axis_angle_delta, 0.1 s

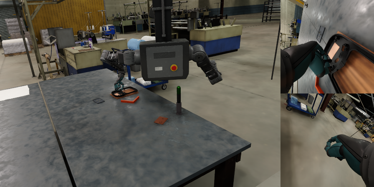R 647 -493 65, 8 -2 -100, 98 -20 8, 0, tips 33 78 94, 28 110 122, 6 40 64, -10 38 59. L 447 418 53, -36 -37 -86, 50 -85 15, 3, tips 16 -33 106, 19 -58 107, 7 -44 66, -10 -42 58. Base. Camera -1515 79 772, 93 7 -36, 5 -100 -8

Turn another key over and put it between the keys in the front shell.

right position: 0.0 0.0 0.0; thumb: 0.0 0.0 0.0; index: 0.0 0.0 0.0; middle: 0.0 0.0 0.0; ring: 0.0 0.1 0.0
left position: 0.6 -0.9 1.7; thumb: 0.0 0.0 0.0; index: -0.1 -0.1 0.0; middle: 0.0 0.0 0.0; ring: 0.0 0.0 0.0
base: 0.0 0.0 0.0
